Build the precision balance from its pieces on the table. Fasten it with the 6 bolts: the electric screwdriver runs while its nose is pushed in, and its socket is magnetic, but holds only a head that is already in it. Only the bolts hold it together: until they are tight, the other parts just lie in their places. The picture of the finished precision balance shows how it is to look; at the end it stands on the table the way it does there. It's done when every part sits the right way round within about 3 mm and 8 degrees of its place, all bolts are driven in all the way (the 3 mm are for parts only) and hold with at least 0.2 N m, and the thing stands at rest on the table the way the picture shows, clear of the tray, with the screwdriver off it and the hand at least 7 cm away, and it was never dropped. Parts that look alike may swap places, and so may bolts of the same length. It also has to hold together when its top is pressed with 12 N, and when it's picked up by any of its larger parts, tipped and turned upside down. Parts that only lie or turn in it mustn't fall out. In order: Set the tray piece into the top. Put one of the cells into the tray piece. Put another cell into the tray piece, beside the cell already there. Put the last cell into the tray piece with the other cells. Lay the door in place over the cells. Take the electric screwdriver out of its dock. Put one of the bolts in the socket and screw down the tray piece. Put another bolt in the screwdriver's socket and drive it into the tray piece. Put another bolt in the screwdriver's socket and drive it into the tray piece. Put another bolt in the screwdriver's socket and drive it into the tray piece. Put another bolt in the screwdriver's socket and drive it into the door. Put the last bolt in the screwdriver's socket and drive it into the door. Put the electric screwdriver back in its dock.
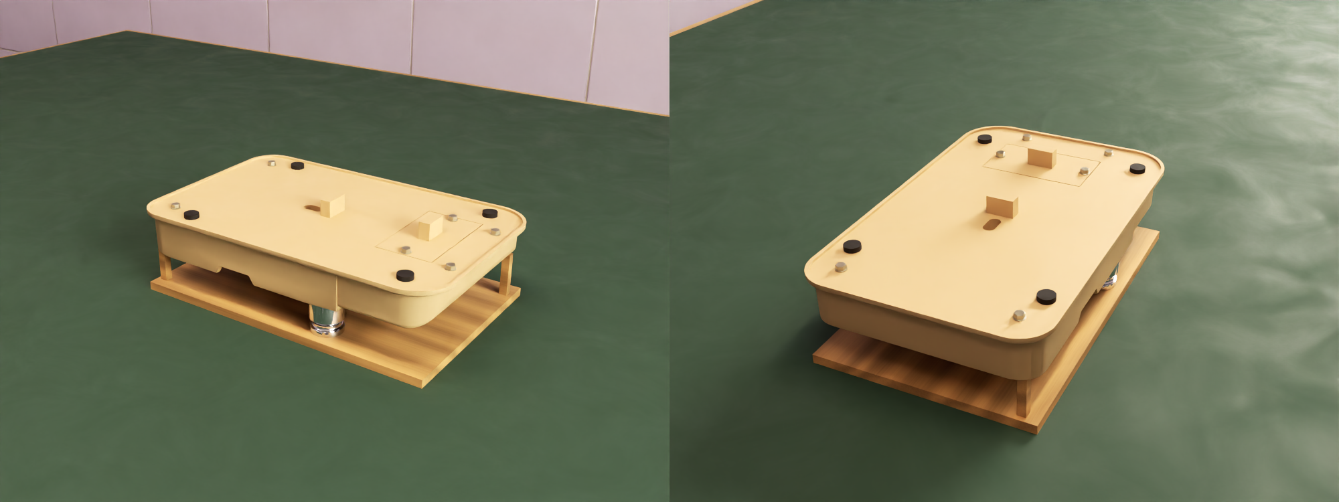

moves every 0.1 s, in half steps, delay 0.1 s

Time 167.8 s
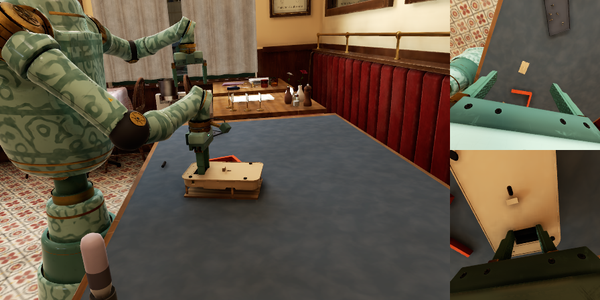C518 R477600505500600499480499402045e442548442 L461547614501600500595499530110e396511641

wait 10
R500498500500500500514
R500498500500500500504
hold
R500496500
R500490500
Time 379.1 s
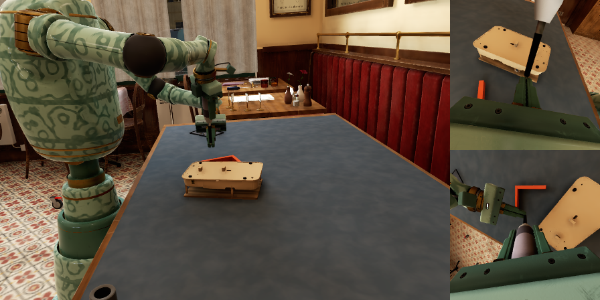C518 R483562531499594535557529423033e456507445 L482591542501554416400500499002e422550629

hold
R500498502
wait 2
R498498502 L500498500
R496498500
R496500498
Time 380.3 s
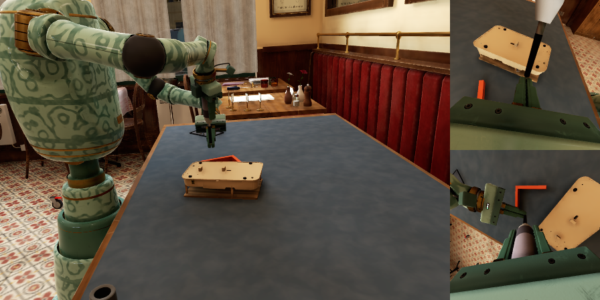C518 R483562531499593536557530423033e456508445 L482592542501554416400500499002e422550628

R500498502498498498500
R498498502499474488500
R498498502501444478500
R498498500501428474500
R496498500501426472500
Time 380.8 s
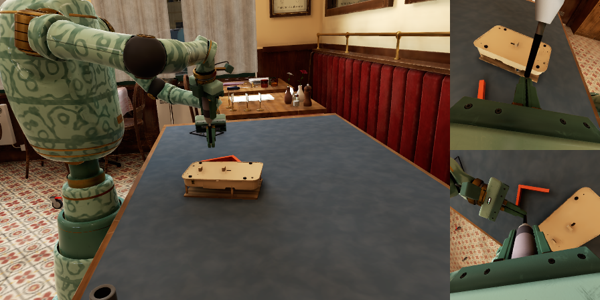C518 R483562532499594535573525437033e456509445 L482592542501554416400500499002e422550629

R498498500499428472500
R498498498499428472500
R500500498501426472500
R500500500501430474500
R500498502499456482500
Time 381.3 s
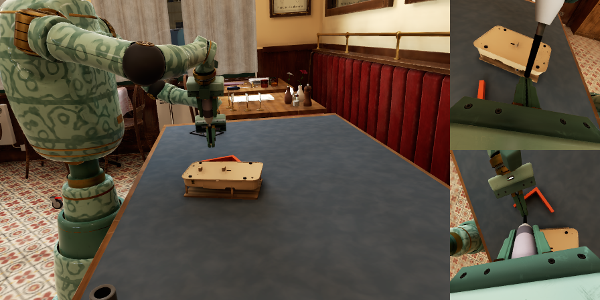C518 R482562532499593536600501500033e455512445 L482591542501554416400500499001e422550629

R500498500498484492500
R500498500
hold
hold
hold
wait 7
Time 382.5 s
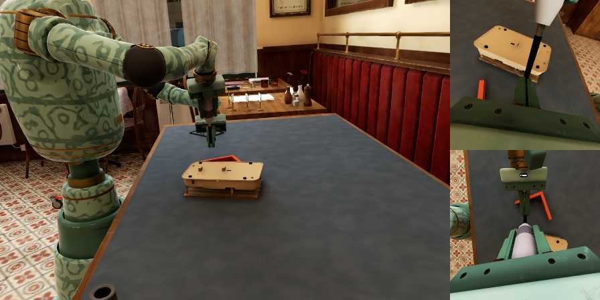C518 R482562532498594535598494520033e455513446 L482591542501554416400500499002e422550629

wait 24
L498500500500502500514
L498500500500502500505
R498496500
hold
L498498500500500500512
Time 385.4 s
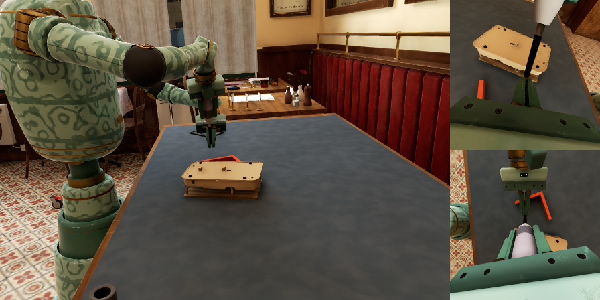C518 R482562532499594535598494520033e455513446 L482592542500554416400500499004e422550628

hold
R500496500
hold
hold
R498498498 L500500500
hold
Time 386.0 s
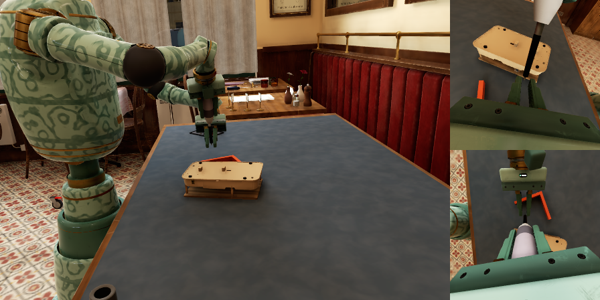C518 R482562532499594535598494520033e455513446 L482592542500554416400499499016e422550628

R498496498 L500500504500500498500
R498494498 L498498510
R502488496500502500500 L495494524500502494500
R506482494500508502500 L496492540500506490500
R517478487500516506500 L493496562499510486500
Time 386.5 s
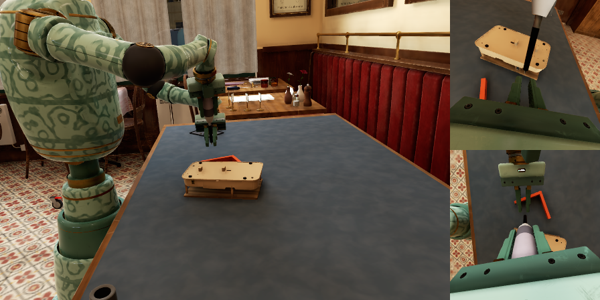C518 R483561531499594535598494520033e455513445 L481591545501554416400502500016e421550630

R531478479500524510500 L490498580499512482500
R553480470495534512500 L490496594501514480500
R572482463489542512500 L489492604501514480500
R586490460484540509500 L487498610499514480500
R592502460476534507500 L485506609499512482500
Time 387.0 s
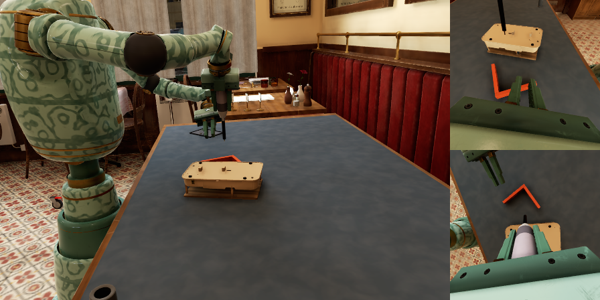C518 R494556525499595532600503493033e456507446 L479590567501554416402519511016e414546643

R586514462470528505500 L485510611501512484500
R576522466468520500500 L487508613503512486500
R559524473470510499500 L485508611505510486500
R543522480476502497500 L483508609509510486500
R525514489484500497500 L481510611515510487500
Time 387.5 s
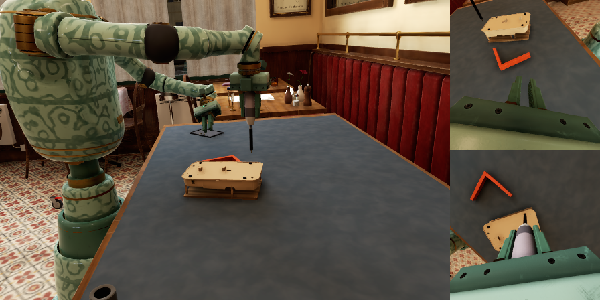C518 R517561515500600504595502470033e462502463 L475592601501556417409534522016e406541653

L483512615521512489500
L482514619527512489500
L482516619533510490500
L480520621538508492500
L480524619542506496500
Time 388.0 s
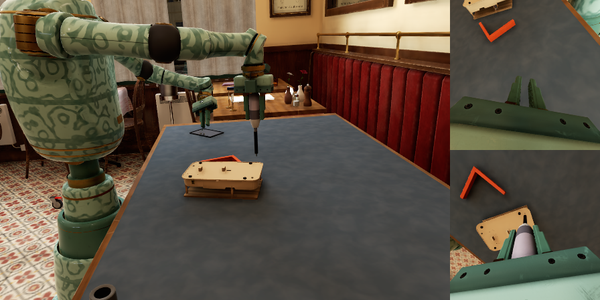C518 R519563514501600500595499470033e463502468 L470596633500574432416537539016e402533660

L480524617548504498500
L482522617550502498500
L484524619552502498500
L486528617552500500500
L487528608548500500500
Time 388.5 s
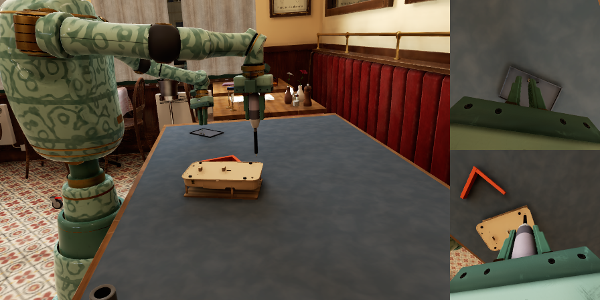C518 R519563514501600500595499470033e463502468 L466603665500596471418517554016e399526665

L488526592540500500500
L489526570530500499500
L492524550520500499500
L495516528512500499500
L498506510
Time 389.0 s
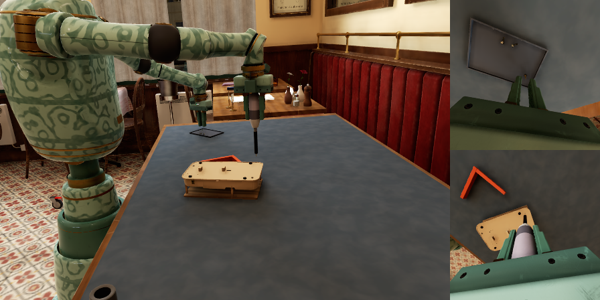C518 R519563514501600500595499470033e463502468 L463610685500600498418501557016e400526665

hold
hold
hold
hold
hold
hold
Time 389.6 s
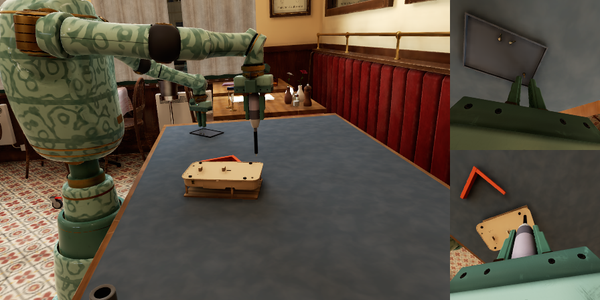C518 R519563514501600500595499470033e463502468 L463610686500600500418500557016e399526665

hold
hold
hold
hold
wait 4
L500500498500496500495
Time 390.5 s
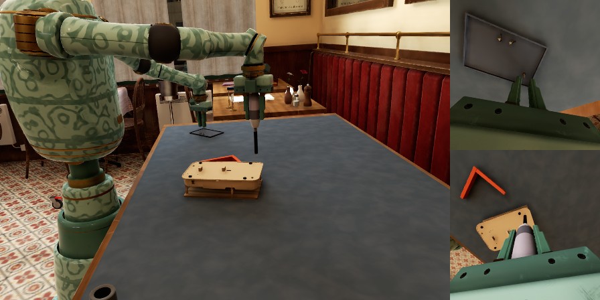C518 R519563514501600500595499470033e463502468 L463610686500600500418500557016e399526665

L500502496500490500500
L500504494502482500500
L500506494502478500500
L500508494500474500500
L500506492500474500500
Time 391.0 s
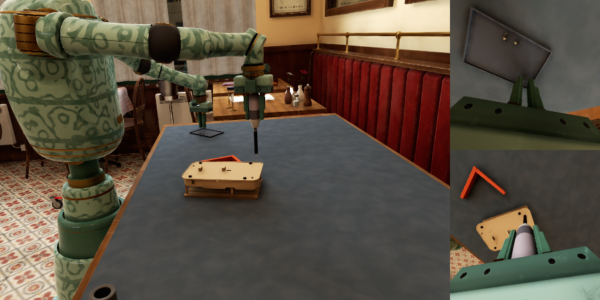C518 R519563514501600500595499470033e463502468 L463611685500600500412500547011e400527664

L500506492500476500500
L498508492500478500500
L498508492500482500500
L498508496500488500500
L500508500
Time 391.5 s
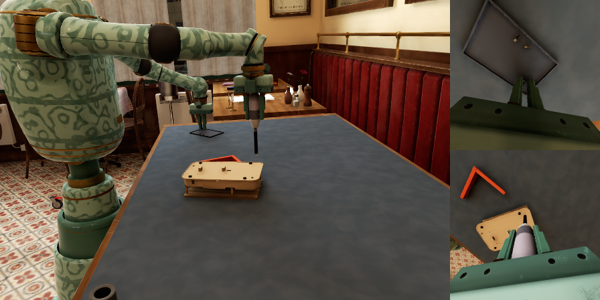C518 R519563514501600500595499470033e463502468 L463613683500600500404500528011e400528664

L500508500
L498506500
L498498500
hold
hold
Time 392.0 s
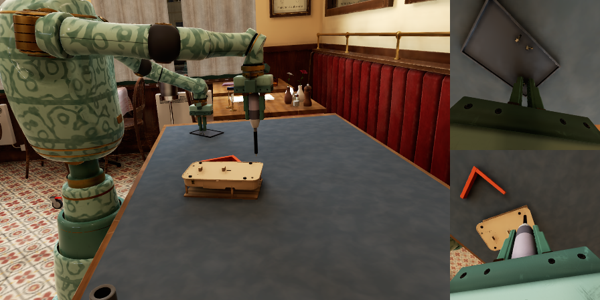C518 R519563514501600500595499470033e463502468 L463615683500600500403500525011e401529663

hold
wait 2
L500500500
L500500500500500500497
hold
hold
